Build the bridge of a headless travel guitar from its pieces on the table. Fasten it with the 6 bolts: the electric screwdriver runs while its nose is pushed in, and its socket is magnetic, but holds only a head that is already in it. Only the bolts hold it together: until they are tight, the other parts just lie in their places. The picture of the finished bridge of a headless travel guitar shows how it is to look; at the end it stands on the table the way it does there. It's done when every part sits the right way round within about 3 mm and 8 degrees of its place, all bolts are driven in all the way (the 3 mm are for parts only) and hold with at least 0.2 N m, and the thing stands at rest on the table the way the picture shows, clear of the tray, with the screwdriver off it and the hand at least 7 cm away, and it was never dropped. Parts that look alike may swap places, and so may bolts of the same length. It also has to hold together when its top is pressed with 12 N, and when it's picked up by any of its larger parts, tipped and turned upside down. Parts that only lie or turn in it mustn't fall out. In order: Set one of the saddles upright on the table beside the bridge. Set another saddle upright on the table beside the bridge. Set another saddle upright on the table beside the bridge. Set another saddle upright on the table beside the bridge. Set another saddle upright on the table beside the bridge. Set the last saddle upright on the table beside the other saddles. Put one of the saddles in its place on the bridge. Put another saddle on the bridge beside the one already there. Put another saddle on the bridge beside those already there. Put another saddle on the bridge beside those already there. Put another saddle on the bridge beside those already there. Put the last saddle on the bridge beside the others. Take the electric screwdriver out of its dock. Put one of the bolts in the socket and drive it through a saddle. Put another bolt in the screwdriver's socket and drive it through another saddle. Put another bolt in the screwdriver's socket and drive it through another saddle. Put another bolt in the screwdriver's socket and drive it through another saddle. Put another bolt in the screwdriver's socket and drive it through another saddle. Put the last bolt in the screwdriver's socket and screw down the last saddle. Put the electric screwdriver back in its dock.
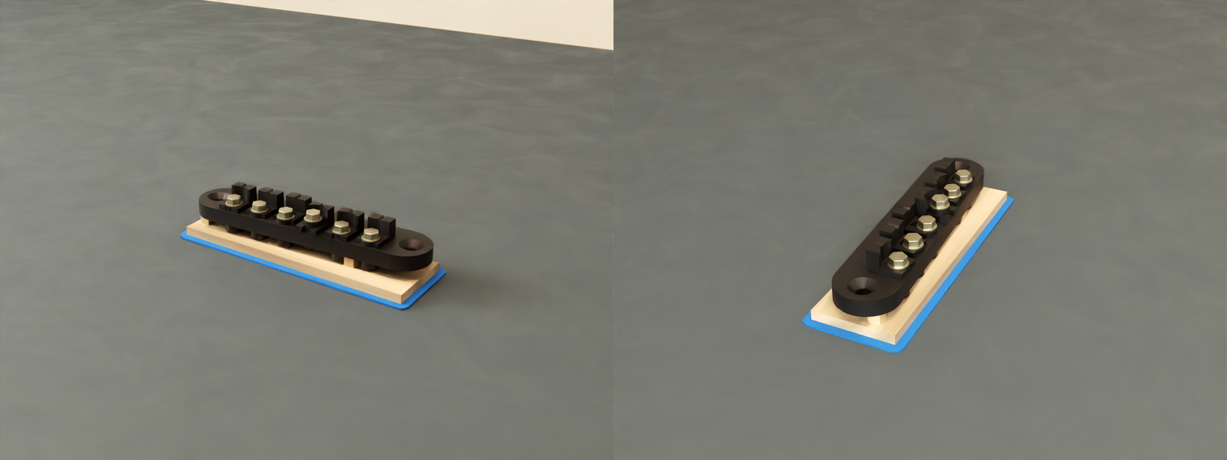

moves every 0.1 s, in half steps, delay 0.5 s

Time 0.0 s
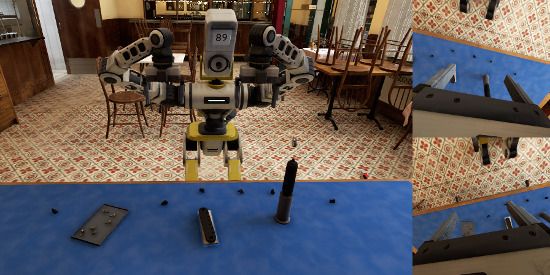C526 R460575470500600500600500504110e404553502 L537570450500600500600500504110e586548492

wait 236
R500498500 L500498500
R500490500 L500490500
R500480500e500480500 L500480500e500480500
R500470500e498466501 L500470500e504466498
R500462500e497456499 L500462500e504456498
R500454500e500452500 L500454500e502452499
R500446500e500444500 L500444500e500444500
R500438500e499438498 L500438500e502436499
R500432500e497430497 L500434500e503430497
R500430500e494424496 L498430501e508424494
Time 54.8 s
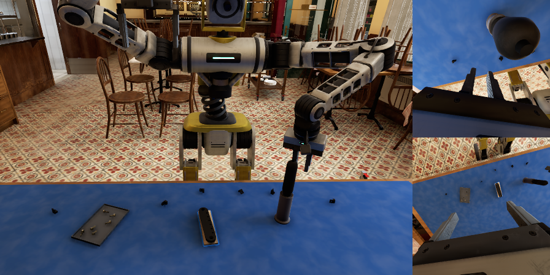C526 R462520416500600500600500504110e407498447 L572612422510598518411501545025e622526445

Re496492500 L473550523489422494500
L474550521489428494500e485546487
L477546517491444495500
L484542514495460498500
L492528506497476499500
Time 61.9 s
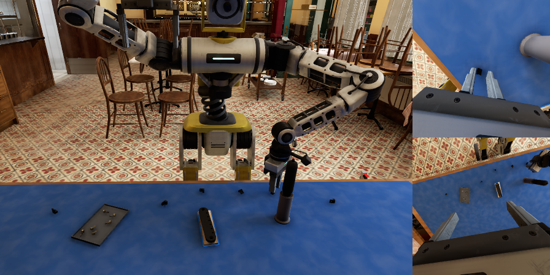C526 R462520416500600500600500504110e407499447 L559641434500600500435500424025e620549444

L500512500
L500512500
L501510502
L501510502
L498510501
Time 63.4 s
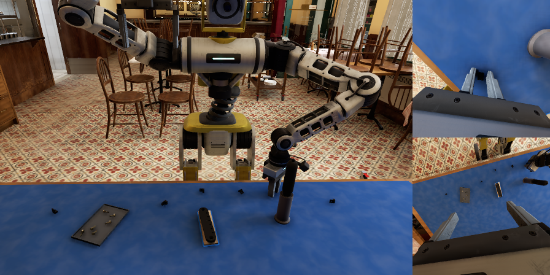C526 R462521416500600500600500504110e407499447 L559646435500600500432500426025e619552444

hold
L501500502500500500494
hold
L500500500500500500496
hold
L500500500500500500496
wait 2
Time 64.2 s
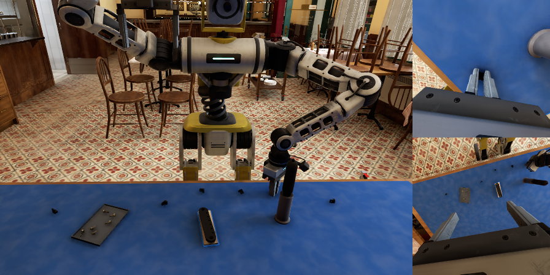C526 R462520416500600500600500504110e407499447 L559646435500600500432500426013e619552444

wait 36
L502496499
L501492497
L498484496497500497500
L494474496495500494500
L485470491491502489500
L476474482480502481500
L464482475471504471500
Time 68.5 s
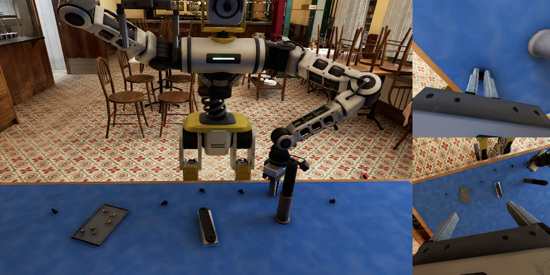C526 R462520416500600500600500504110e407499447 L559646435500600500432500426012e619552444

L454488466466506465500e390524429
L445490461463508462500
L441490459460512461500
L435492455459516464500
L429494451461518467500
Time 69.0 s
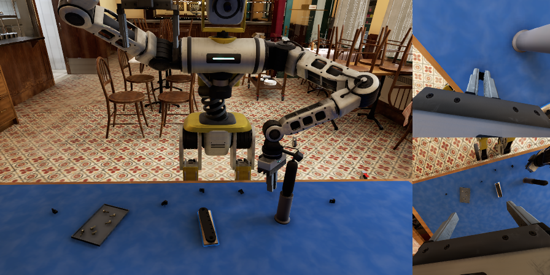C526 R463520416500600500600500504110e407499447 L556640432512599488431500427012e615551440

L423496447462524471500
L419500443464530475500
L422506445469532481500
L430514453477532488500e427506514
L449520466486526493500
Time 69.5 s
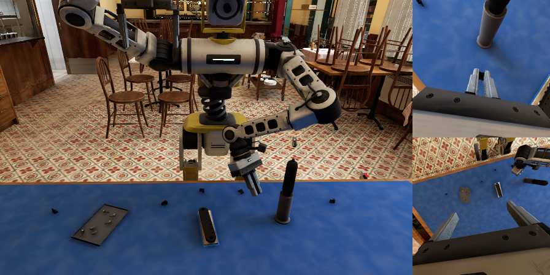C526 R462520416500600500600500504110e407499447 L540637420540579453424500435012e581559425

L471524480494516496500
L487522491
L497516497
L498510501
hold
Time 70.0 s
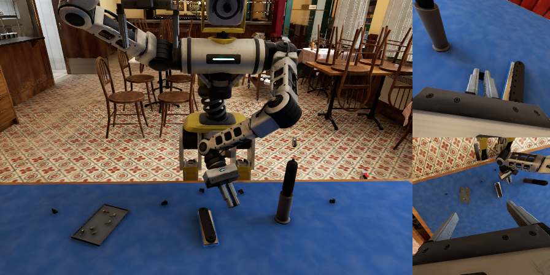C526 R462520416500600500600500504110e407499447 L519638406536554424410500457012e553564426

hold
hold
hold
hold
hold
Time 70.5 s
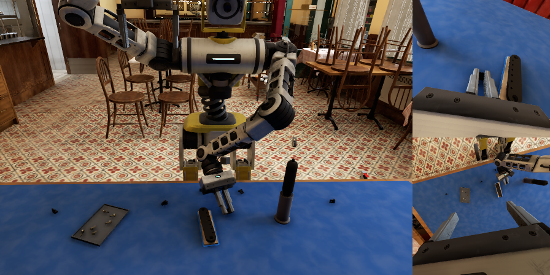C526 R462520416500600500600500504110e407499447 L517643405533552421408500462012e549567428

hold
hold
L500504500
L500508500
L501508502
L501508502
L500508500
L500508500500502500515e507510506
L500500500500500500507e502500499
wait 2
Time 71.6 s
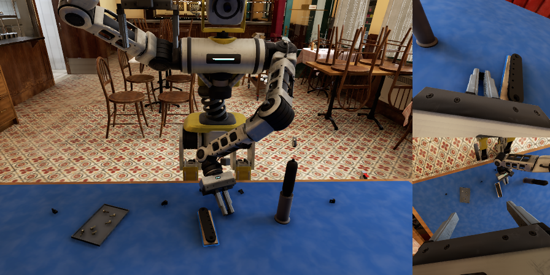C526 R462520416500600500600500504110e407499447 L517644405533553421408500462012e549567429

hold
hold
hold
L500496500
L500486500
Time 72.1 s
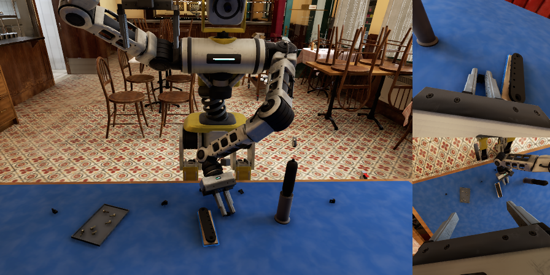C526 R462521416500600500600500504110e407499447 L517644405533552421408500461019e549568429

L500478500500500500527
L500476500
L500478500
hold
hold
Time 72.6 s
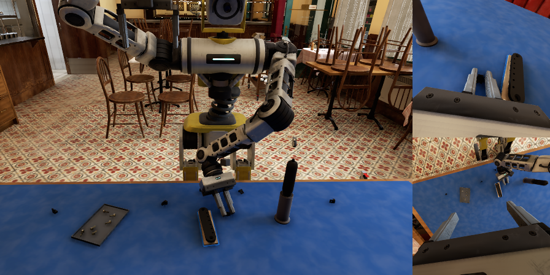C526 R462520416500600500600500504110e407499447 L517644405533552421408500461019e549568429

L500500500
hold
hold
hold
hold
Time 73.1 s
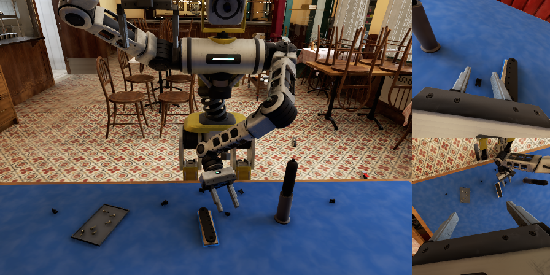C526 R462520416500600500600500504110e407499447 L517639405533552421408500462046e550564427

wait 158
L500500500500500500494
L500496500
L498490501
L500482504503500501494
L504476509508498503500
L511480519517496508494
L514486531527494512500
L519494542538492516497
L523498549544492519500
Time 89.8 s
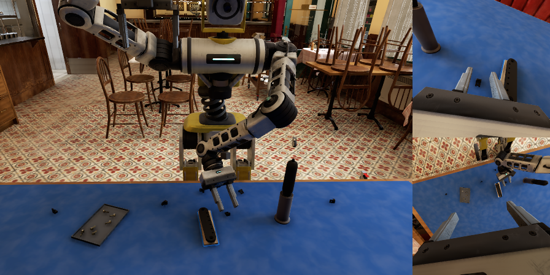C526 R462520416500600500600500504110e407499447 L517638405533552421408500462040e550564427

L524502553546492523500e578480493
L527502554547490525500
L526506556547490525500
L524508557547490525500
L522512554544492524500
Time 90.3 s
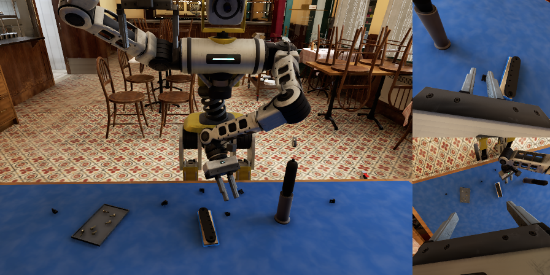C526 R462520416500600500600500504110e407499447 L520633412531570435409500458025e560559423

L522516547541492523500
L518520538533494520500
L512524525522494514500
L507522515512498508500
L503514505
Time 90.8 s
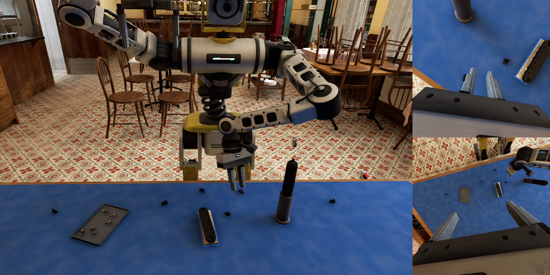C526 R462520416500600500600500504110e407499447 L526634427515595474413500450025e583556424

L501508502
hold
hold
hold
hold
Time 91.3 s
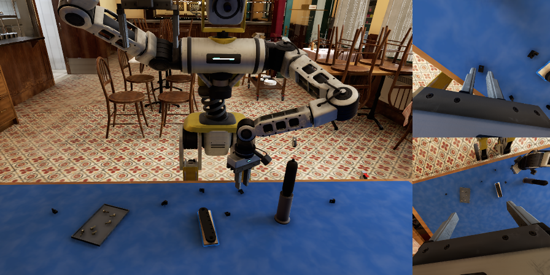C526 R462520416500600500600500504110e407499447 L530640435500600500416500446025e597559430

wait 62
L500500500500498500500
L497504499
L497508499500498500500e494500496
L499512498500496500500
L501514497500496500500
L500516500500496500500
L498514501500496500500
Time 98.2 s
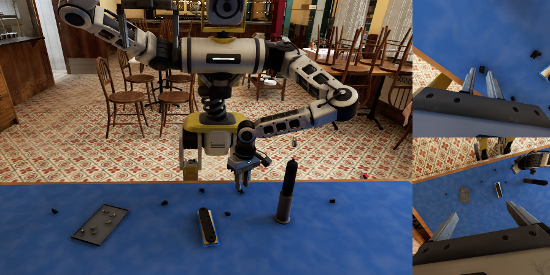C526 R462520416500600500600500504110e407499447 L530641436500600500416500446025e597559430

L500510500500496500500
L502506499
hold
hold
L500500500500500500494
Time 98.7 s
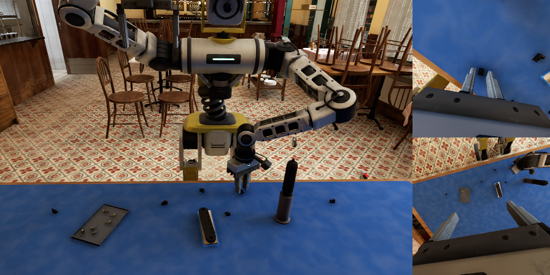C526 R462520416500600500600500504110e407499447 L530644435500600500418500443025e596561430

hold
L500500500500500500494
hold
L498500501500500500496
hold
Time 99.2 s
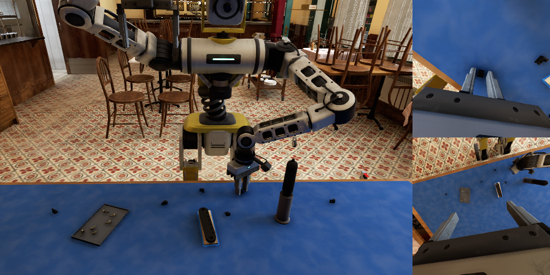C526 R462520416500600500600500504110e407499447 L530646435500600500419500442025e596562431

L500500500500500500496
hold
hold
hold
hold
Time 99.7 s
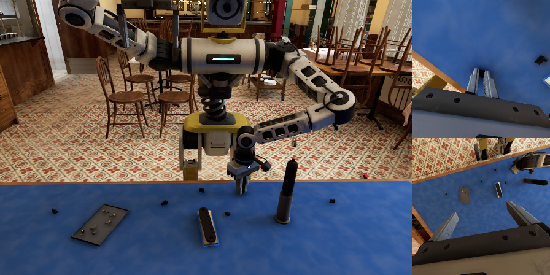C526 R462520416500600500600500504110e407499447 L530646435500600500419500442012e596562431

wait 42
L500496500
L500492500
L498484496500504500500
L496476491500510500500
L489472472500524500500
L483474453500542500500
L474480435500558500500
L470488421500568500500e461466476
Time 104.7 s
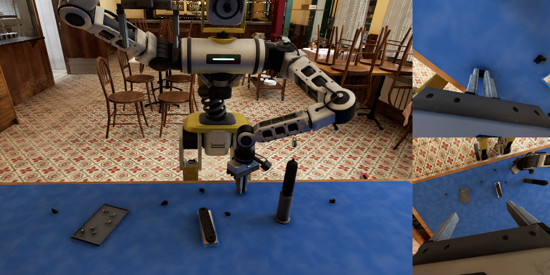C526 R462520416500600500600500504110e407499447 L530644435500600500419500442012e596561431

L469494418500574500500
L470498419498576501500
L470502421498574501500
L471506423500572500500
L475512432500564500500
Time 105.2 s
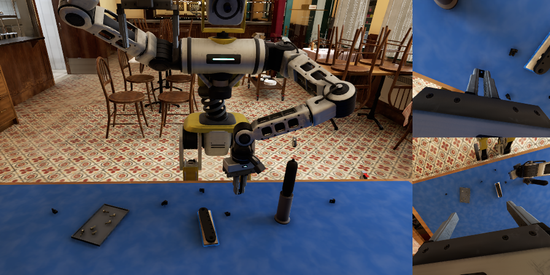C526 R462520416500600500600500504110e407499447 L526638424500600500403500475012e593555427

L481518445498552501500
L489520461498536501500
L494520478498520501500
L498518492
L499512498500502500500
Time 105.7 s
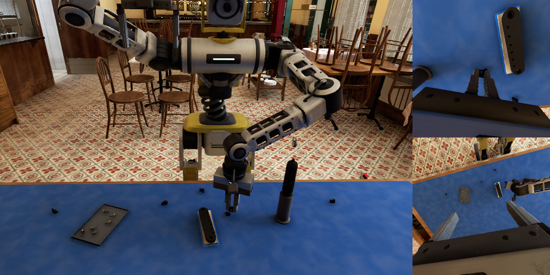C526 R462520416500600500600500504110e407499447 L518639402501600501409500541012e580552423

L500506500
hold
hold
hold
L500500500
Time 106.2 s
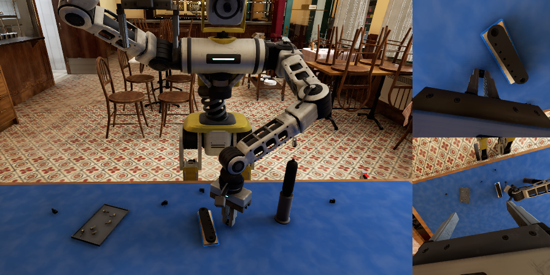C526 R462520416500600500600500504110e407499447 L516644395500600500421500561012e573555423

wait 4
L500502500
L498506501
L500508500
L500506500
L501506502
L501506502500500500515
L500500500500500500507
L499496498500500500494
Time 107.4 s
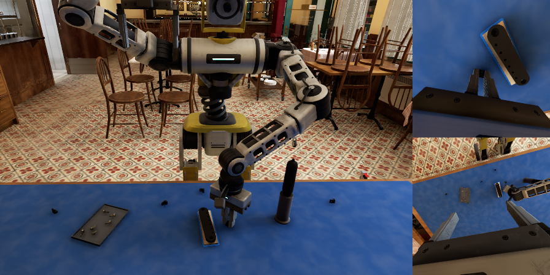C526 R462520416500600500600500504110e407499447 L515645395500600500421500561012e573556423

L499496498500500500494
L500500500
hold
hold
L500498500
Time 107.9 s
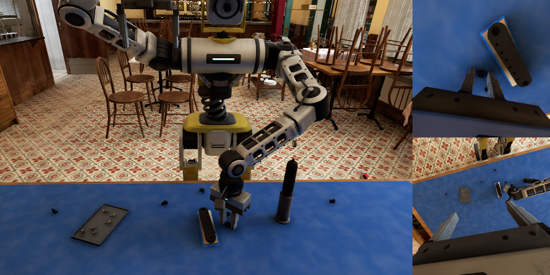C526 R462520416500600500600500504110e407499447 L515646395500600500421500561025e572557423

L500490500
L500478500500500500527
L500474500
L500476500
L500486500
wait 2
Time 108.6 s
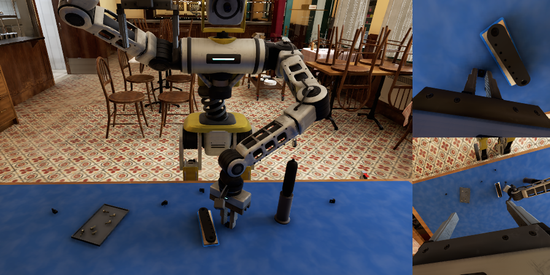C526 R462520416500600500600500504110e407499447 L515645395500600500421500561019e573556423

L500500500
hold
hold
hold
hold
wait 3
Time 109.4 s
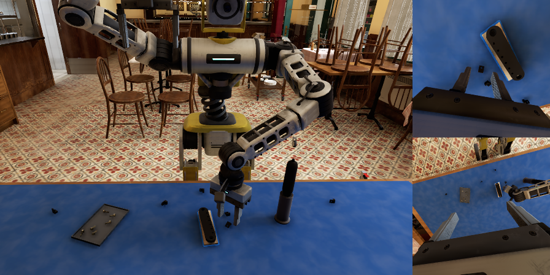C526 R462520416500600500600500504110e407499447 L515640395500600500421500561046e574554422

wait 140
L500498500
L500478500
L502454499
L502444499
L501446502
L500464500
L500486500
hold
hold
hold
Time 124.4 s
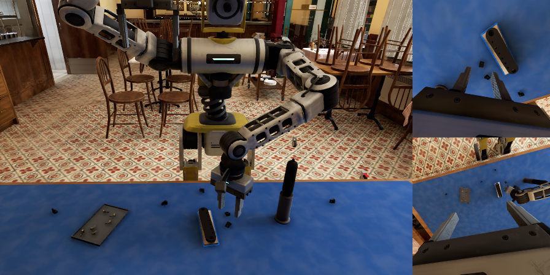C526 R462520416500600500600500504110e407499447 L516631395500600500421500561046e576549422

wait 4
L494502507502498504500
L482506517507496510500
L466510531513494518500e503514503
L452512544519492527500
L438510557525486535500e508530507
L424504565532482540500
L413492569535476548500e512544512
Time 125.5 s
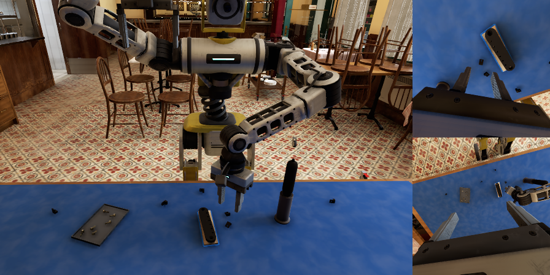C526 R462520416500600500600500504110e407499447 L515627396499600500420499561046e577547421

L405478566540468554500
L401460558546460556500e519554522
L405446543551452558500e516554526
L413436522554444556500
L429432495558436555500e523568540
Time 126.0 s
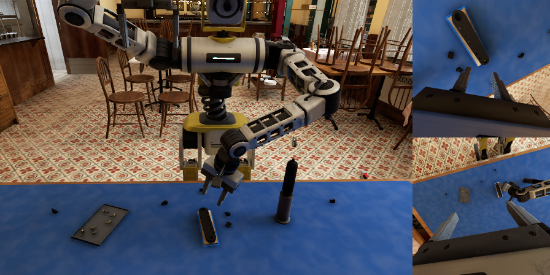C526 R463520416500600500600500504110e407498447 L500630408472594518419466549046e579554423

L450436468562428553500e523566545
L469440442564424548500
L478432424559424548500
L483418415549426546500
L499418410545428541500
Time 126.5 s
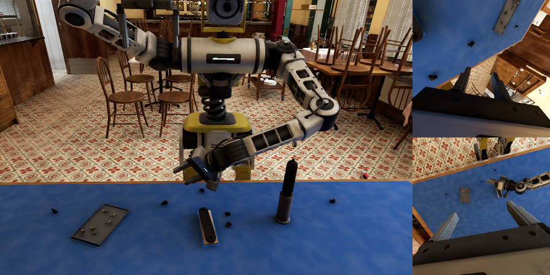C526 R462520416500600500600500504110e407499447 L475619422421554529442419493046e584569430

L520432409544430535500e477552550
L543454412545432526500
L557478419542438516500e471546551
L568498427541442508500e467542548
L575524443544448500500e468536545
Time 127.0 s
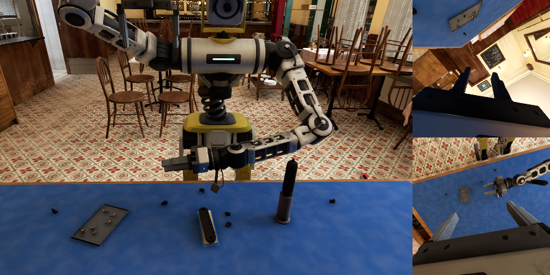C526 R463520416500600500600500504110e407499447 L466600406402507481508429430046e586586443

L581546461545456493500e474530543
L583566480546464485500e480526542
L581578498547472483500e483522541
L577584513547480483500e485520540
L567578526545488484500e488516536
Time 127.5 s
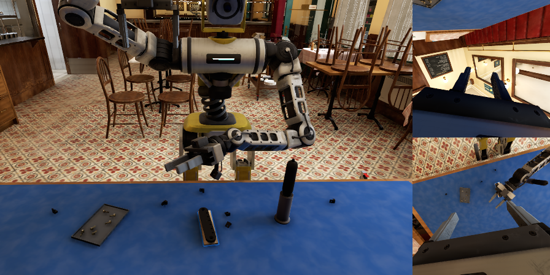C526 R462520416500600500600500504110e407499447 L478590383429508430564466431046e580598455

L559570537543492484500e488514532
L549562544540496486500e489512529
L540552543534500489500e492510526
L532540540529502491500e492506521
L525532535523502494500
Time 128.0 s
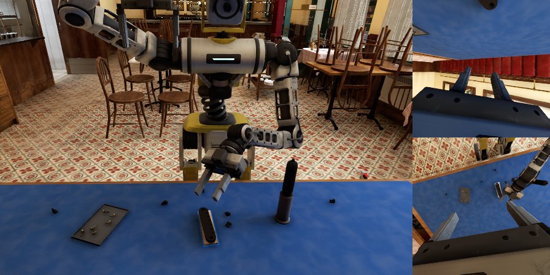C526 R462520416500600500600500504110e407499447 L500608379456548424581485443046e575605466

L520524528518502496500e497504512
L514516520513502499500
L507506510506500499500
hold
L500502500
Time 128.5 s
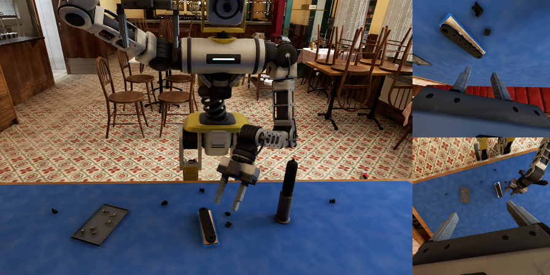C526 R462520416500600500600500504110e407499447 L512624390465576445581496442046e573608474

hold
hold
hold
hold
hold
